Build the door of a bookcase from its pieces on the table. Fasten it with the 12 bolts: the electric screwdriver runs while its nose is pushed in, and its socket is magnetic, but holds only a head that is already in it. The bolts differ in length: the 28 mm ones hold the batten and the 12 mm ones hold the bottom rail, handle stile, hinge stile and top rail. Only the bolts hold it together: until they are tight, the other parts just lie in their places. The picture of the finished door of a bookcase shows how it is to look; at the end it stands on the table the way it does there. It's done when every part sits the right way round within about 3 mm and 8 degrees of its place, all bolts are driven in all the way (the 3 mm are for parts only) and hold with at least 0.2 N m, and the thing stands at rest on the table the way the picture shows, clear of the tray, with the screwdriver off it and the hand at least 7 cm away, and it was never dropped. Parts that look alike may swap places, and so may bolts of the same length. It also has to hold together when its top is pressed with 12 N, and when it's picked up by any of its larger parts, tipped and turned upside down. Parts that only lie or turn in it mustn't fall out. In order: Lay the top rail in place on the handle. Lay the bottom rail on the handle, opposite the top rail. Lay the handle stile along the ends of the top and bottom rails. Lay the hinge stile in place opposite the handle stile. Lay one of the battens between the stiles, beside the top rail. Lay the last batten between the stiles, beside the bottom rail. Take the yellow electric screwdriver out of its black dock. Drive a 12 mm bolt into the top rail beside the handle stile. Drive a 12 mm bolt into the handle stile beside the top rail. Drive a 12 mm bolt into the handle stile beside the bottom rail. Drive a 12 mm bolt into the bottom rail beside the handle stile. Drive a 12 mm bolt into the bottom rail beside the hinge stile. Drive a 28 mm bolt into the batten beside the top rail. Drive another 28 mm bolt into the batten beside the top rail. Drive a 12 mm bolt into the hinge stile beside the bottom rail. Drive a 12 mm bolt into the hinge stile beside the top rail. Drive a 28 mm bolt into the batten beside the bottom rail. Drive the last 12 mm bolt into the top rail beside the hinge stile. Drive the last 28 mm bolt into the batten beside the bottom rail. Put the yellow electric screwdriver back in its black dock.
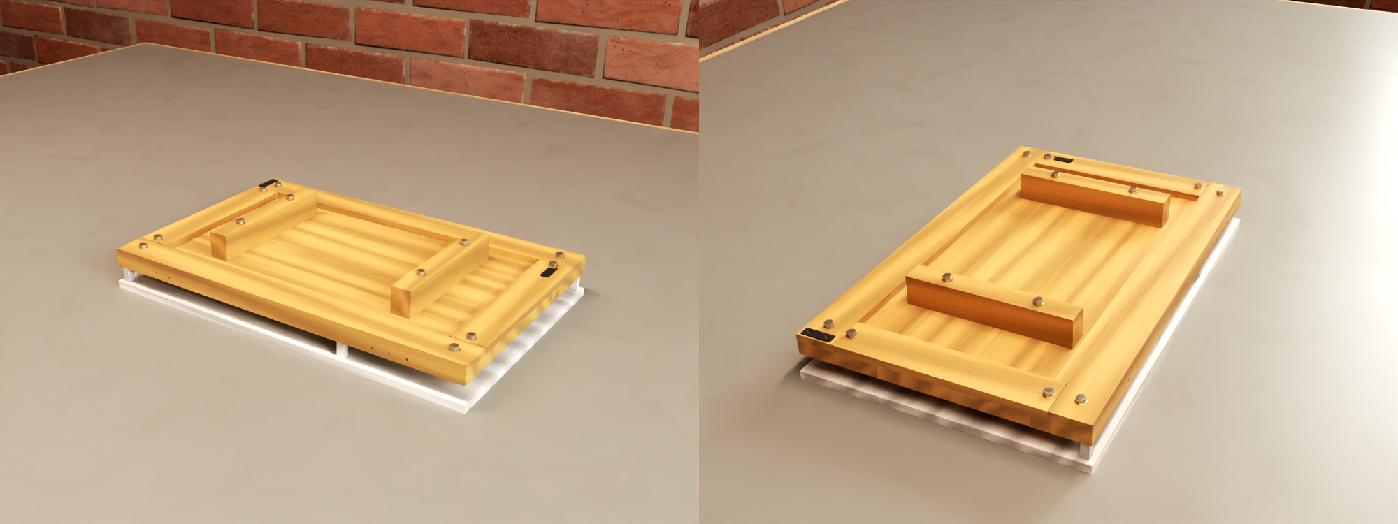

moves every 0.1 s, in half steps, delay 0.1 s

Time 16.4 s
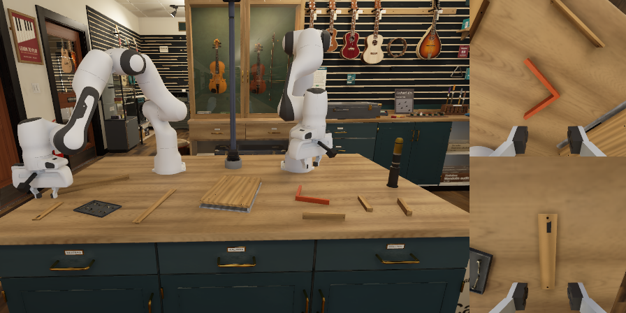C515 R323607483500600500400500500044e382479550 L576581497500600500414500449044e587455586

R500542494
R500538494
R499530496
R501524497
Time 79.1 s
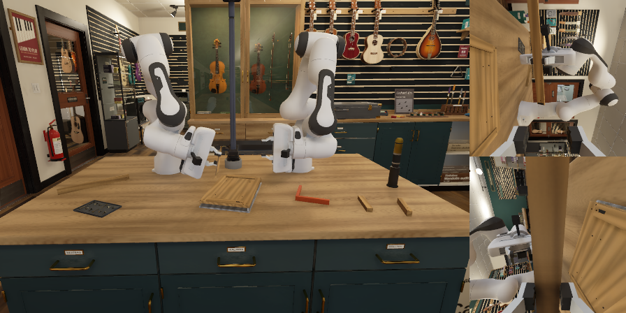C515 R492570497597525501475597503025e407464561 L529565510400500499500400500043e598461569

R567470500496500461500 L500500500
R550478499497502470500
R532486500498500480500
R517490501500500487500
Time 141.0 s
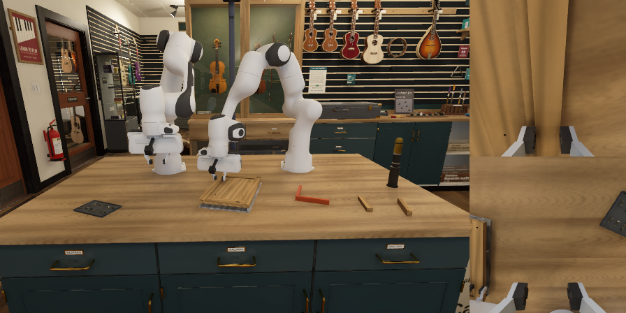C515 R427576498500600500400500500043e437458594 L484609540500600499403500525025e544471582

L500504500
L500504500
L500504500
hold
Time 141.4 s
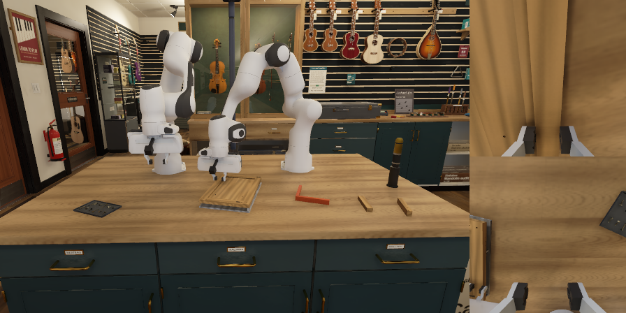C515 R427576498500600500400500500043e437458594 L484610540500600499403500525025e544471582

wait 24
L500500500
L500498500
hold
L499498498500500500515
L499500498500500500510
hold
hold
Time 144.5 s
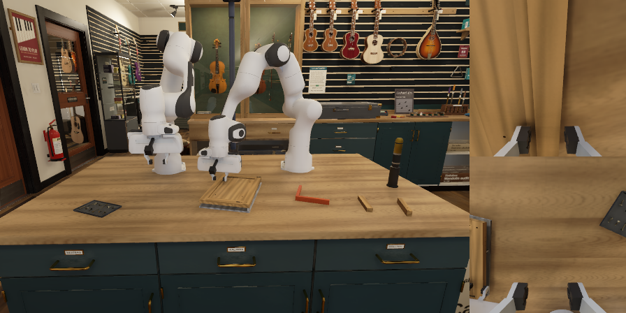C515 R427576498500600500400500500043e437458594 L484610540500600499403500525035e544471582

hold
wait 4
Le508498487
hold
hold
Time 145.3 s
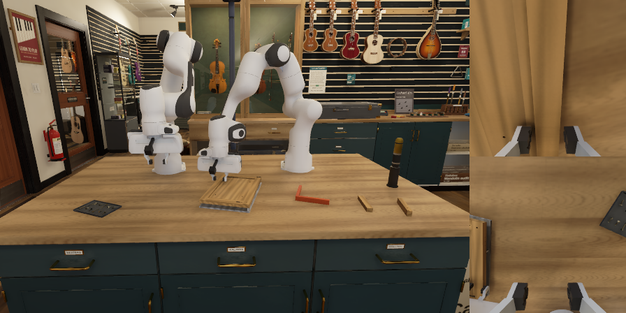C515 R427576498500600500400500500043e437458594 L484610540500600498403500525035e545471580

hold
hold
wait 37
L500498500
L503482501
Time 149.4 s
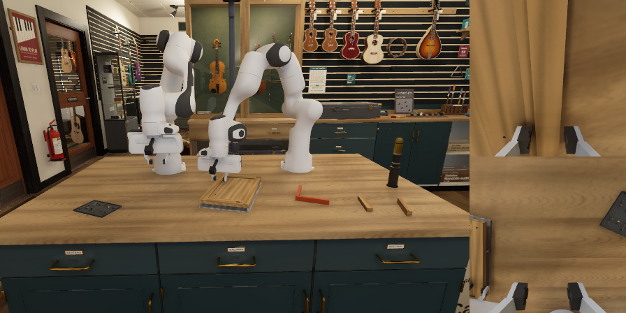C515 R427576498500600500400500500043e437458594 L484610540500600499403500525035e545471580

L506462498
L518448492
L539448484502498499506
L563456474
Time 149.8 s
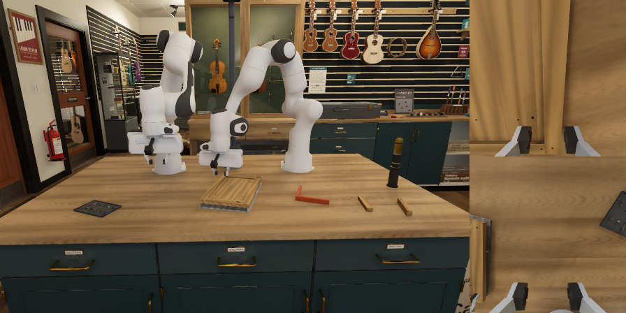C515 R427576498500600500400500500043e437458593 L488600538500600499403500525035e553465583

L583468465
L597480463500498500500
L601488462500496500497
L601494462
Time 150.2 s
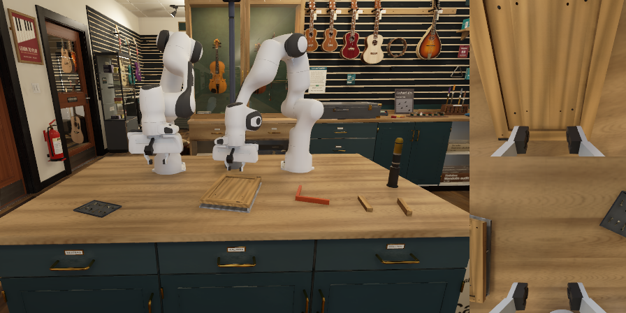C515 R427576498500600500400500500043e437458593 L510595530499600499403499523040e565460584

L601498462501496497500
L601500462
L601500462
L599500460500496500500
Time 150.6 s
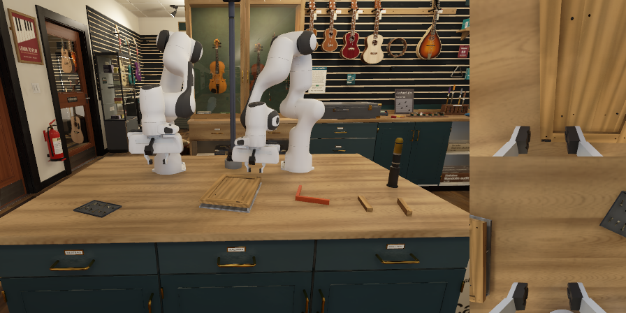C515 R427576498500600500400500500043e437458594 L529595523500600499403500522038e573457584

L596500457
L594500458499496498500
L594500458
L596500459499496498500
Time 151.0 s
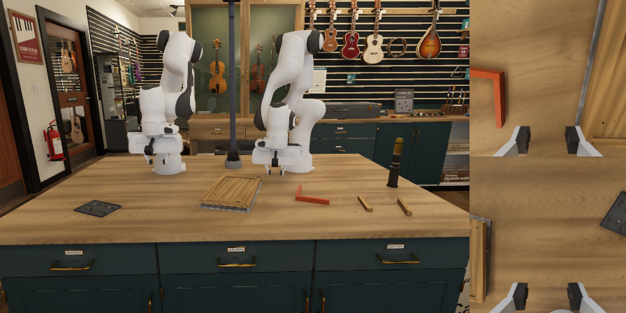C515 R427576498500600500400500500043e437458594 L550594513499600499402500520038e579457582

L596500459502496499500
L597502461
L599504462499496498500
L599506462
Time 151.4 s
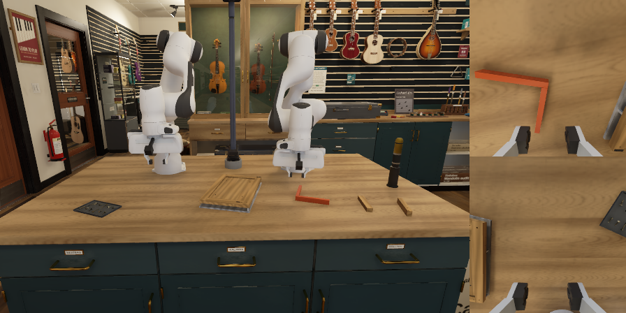C515 R427576498500600500400500500043e437458594 L570595505499600500402500518038e583457579

L599508462499496498500
L597512463
L598516465500496500500e500516460
L592518467
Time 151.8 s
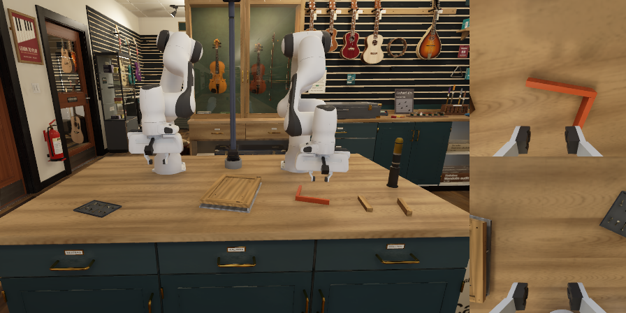C515 R427576498500600500400500500043e437458594 L592597497499600500401499516038e584460572

L584518467
L569518474499496498500
L552516479
L533512485
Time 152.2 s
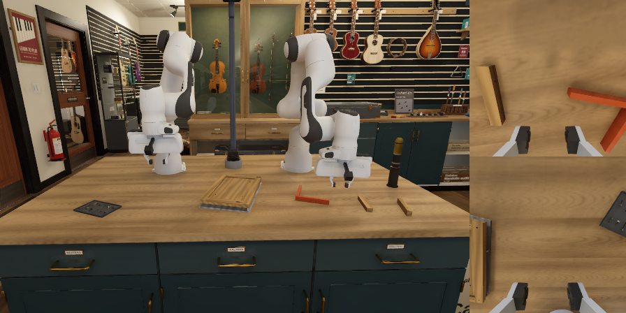C515 R427576498500600500400500500043e437458594 L607601491499600500401499514038e586464564

L518508492
L508504498
L504500499
hold
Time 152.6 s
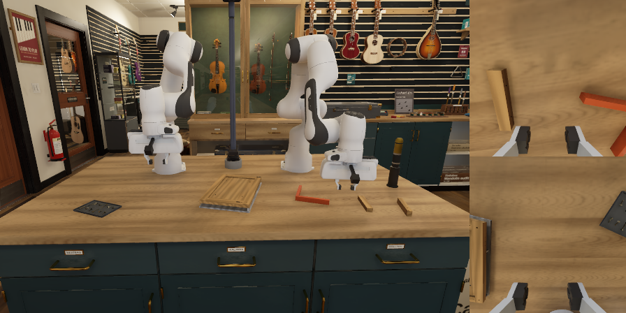C515 R427576498500600500400500500043e437458594 L610602490500600500401500514038e586465562

hold
hold
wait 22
L503502497504500499500
L512506492514500498500
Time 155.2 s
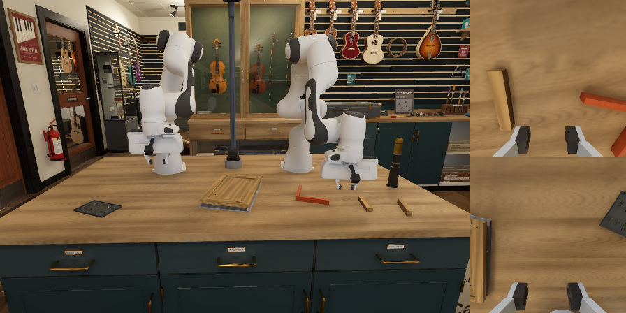C515 R427576498500600500400500500043e437458594 L610602490500600502401500514038e586465562

L523510486524502497500
L532510482530502495500
L535510478532502494500
L535512478532502494500
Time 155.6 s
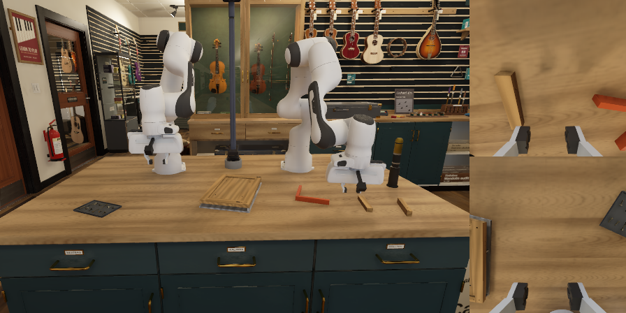C515 R427576498500600500400500500043e437458594 L617604486504597524401500516038e584471554

L536512480534500495500
L534512481534500495500
L533512479532502494500
L529516480530502495500
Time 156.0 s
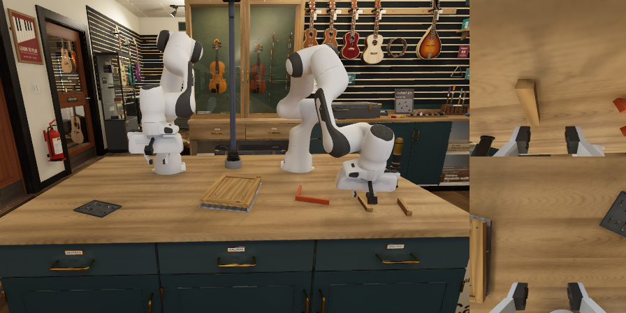C515 R427576498500600500400500500043e437458594 L623607482507590544401500516038e584482543

L524520484526502496500
L515522489516500497500
L511522494508500498500
L505522496504500499500
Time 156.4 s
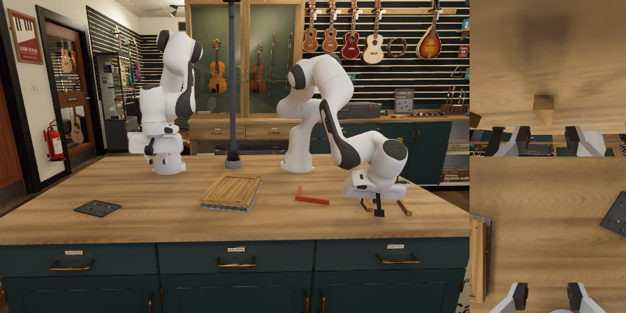C515 R427576498500600500400500500043e437458594 L627612479510582556401500517038e585491536

L502524499
L502520499
L500514500500500500462
L499506498
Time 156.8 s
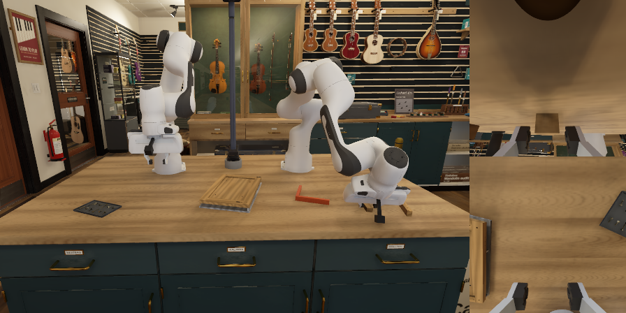C515 R427576498500600500400500500043e437458594 L627615479509582557401500517037e585494534

hold
L500500500
hold
hold
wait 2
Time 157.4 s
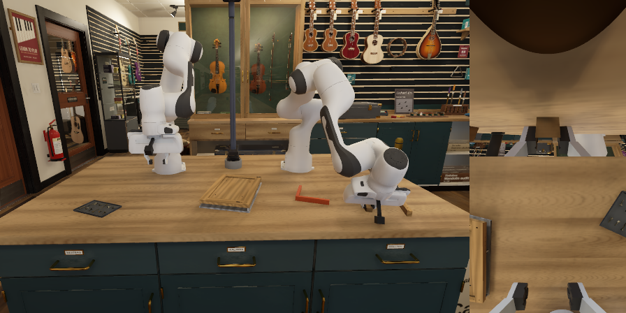C515 R427576498500600500400500500043e437458594 L627616479510582556401500517021e585495534

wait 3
Le546486506
hold
hold
R500500500 L498502501
